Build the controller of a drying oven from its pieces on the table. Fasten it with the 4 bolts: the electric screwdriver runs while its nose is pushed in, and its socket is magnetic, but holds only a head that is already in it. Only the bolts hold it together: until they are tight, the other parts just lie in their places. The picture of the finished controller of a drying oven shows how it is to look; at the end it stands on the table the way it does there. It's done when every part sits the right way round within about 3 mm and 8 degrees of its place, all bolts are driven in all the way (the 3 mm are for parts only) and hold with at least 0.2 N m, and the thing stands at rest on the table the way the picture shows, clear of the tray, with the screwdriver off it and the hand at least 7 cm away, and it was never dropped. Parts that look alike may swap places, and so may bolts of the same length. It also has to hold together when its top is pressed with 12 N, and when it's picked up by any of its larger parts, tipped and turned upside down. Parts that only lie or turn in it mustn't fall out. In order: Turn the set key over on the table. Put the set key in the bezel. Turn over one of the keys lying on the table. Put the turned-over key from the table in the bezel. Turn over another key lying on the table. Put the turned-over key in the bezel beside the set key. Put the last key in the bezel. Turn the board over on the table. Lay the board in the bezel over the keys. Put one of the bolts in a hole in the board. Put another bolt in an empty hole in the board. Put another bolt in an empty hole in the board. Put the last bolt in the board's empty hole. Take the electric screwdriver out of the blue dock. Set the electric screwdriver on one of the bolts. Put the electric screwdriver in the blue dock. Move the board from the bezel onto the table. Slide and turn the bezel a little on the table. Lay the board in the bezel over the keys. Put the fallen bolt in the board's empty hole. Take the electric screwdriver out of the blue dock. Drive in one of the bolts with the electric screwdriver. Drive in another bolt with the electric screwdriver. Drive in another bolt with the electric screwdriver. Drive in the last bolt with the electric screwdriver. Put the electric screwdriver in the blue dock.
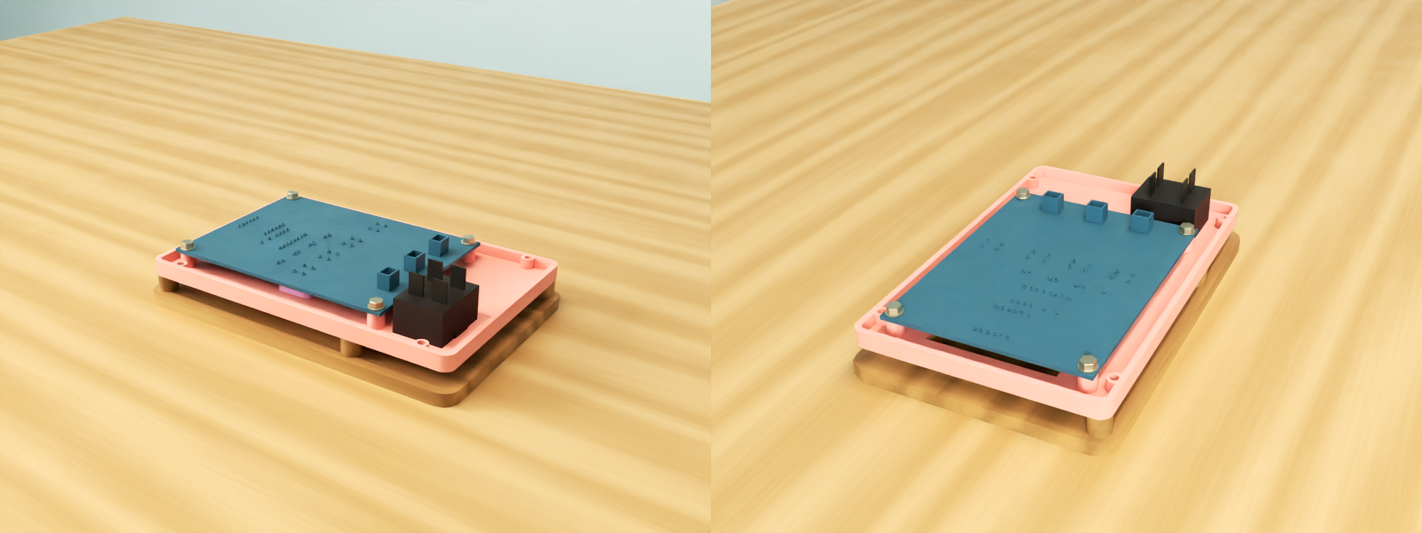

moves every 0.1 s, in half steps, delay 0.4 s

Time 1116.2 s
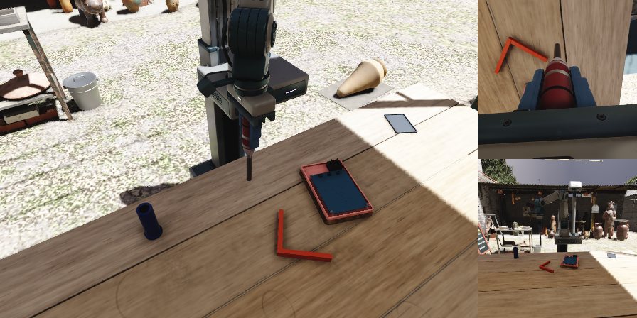C544 R501605372501600500451501587030e520520453

R395496474500490500500
R397498475500490500500
R399500479499488502500
R403502481499488502500
R409506482500490500500
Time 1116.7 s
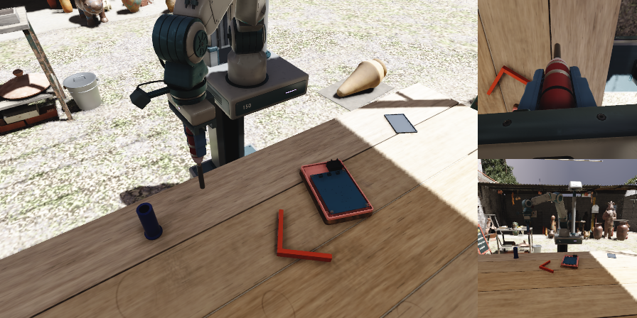C544 R473605366501600500443500582030e507527443

R430514485500492500500
R451524488
R476534493
R491544495
R498552499
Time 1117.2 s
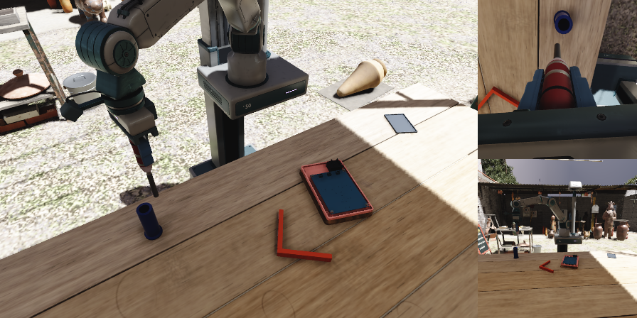C544 R449606361500600500435500576030e494536436

R500554500
R501558503500498500500
R502558501
R500556500
R500554500
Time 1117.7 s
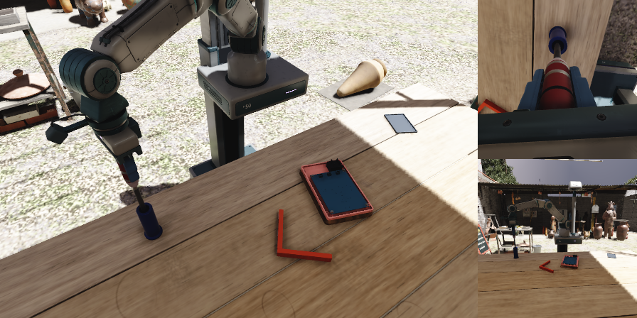C544 R442618359500600500434500575030e489543431

R498548499
R498540499
R499528502
R502518501
R502510501
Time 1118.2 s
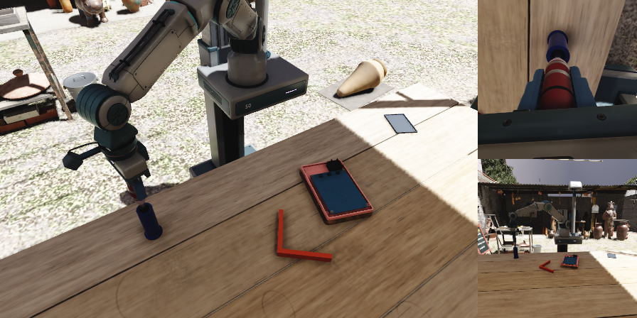C544 R442632359500600500433500574030e489547429

R502506501
hold
hold
hold
R501500498498500499515
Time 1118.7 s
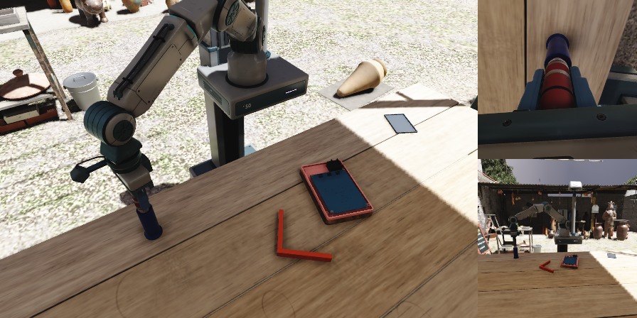C544 R442639359500600500433500574030e488549427

R501500498498500499514
hold
hold
hold
hold
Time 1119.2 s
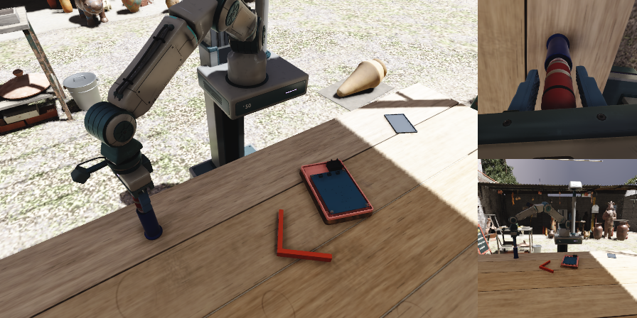C544 R442640359500600500433500574044e488549427

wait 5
R499496502
R499486502
R497470501e508492502
R500450500
R503432499
R503416499
R501414498
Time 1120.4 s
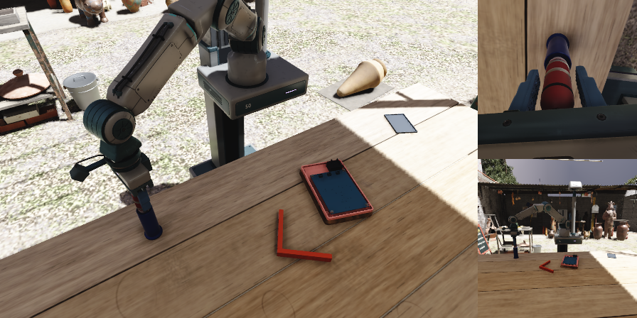C544 R442637360500600500433501574044e489548428

R502422501
R502438501
R500458500
R498476499
hold
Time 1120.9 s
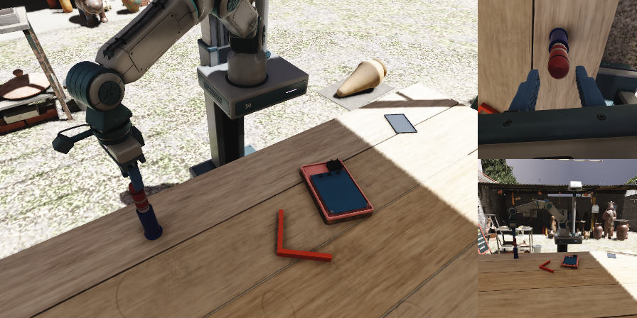C544 R442618359500600500433501574044e490543431

hold
hold
hold
hold
hold
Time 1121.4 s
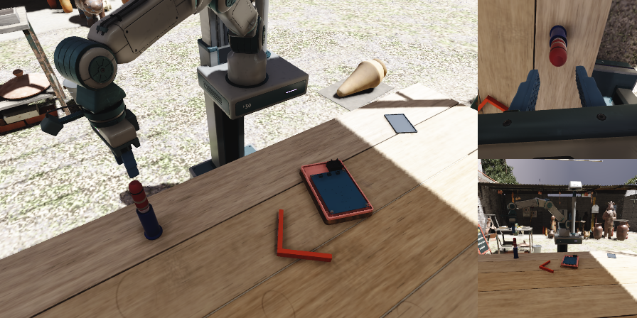C544 R442610359500600500433501575044e489541433

hold
hold
hold
hold
hold
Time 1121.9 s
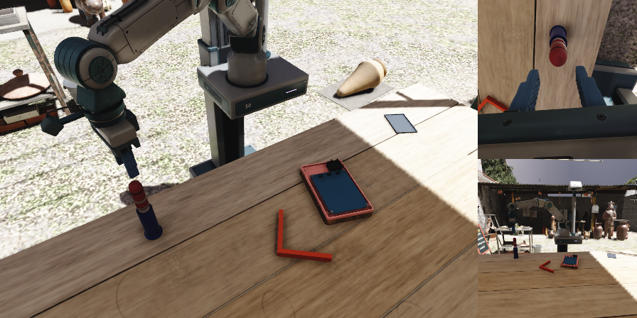C544 R442610359500600500433501574044e489541433

hold
hold
hold
hold
hold
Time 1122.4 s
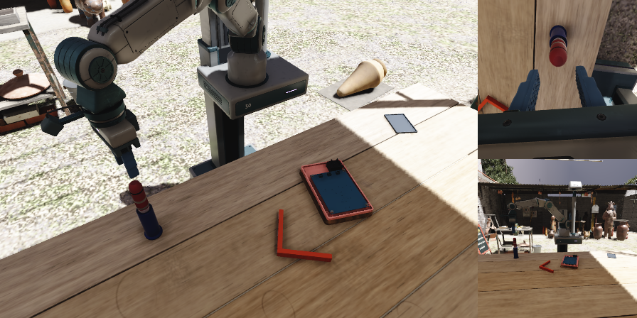C544 R442610359500600500433501574044e489541433

done
